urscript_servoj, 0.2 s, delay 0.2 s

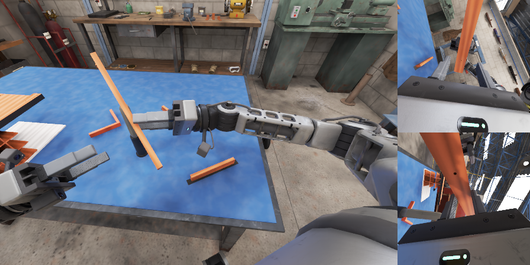R joints 43 51 -59 114 -21 26 -35, 414 -18 1029, 19 98 10, -50 0 87, 34. L joints 72 69 -103 119 26 36 -80, 373 81 1007, 18 -98 11, -50 0 87, 60. Torso joints 389. Base. Head -23 45. Camera 115 -32 1265, 65 -28 -71, -40 -92 0
servoj([0.7429, 0.8976, -1.0329, 1.9911, -0.3625, 0.4451, -0.6133]) # right
rq_move(177) # right
servoj([1.2571, 1.1974, -1.7891, 2.0800, 0.4525, 0.6352, -1.3929]) # left
rq_move(116) # left
set_torso([0.389])
set_base([0.000, 0.000, 0.0000])
set_head([-0.4093, 0.7839])

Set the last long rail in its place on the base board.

rq_move(255) # right
servoj([1.2707, 1.1697, -1.7774, 2.0632, 0.4579, 0.6192, -1.3742]) # left
rq_move(109) # left
set_base([0.000, 0.000, 0.0004])
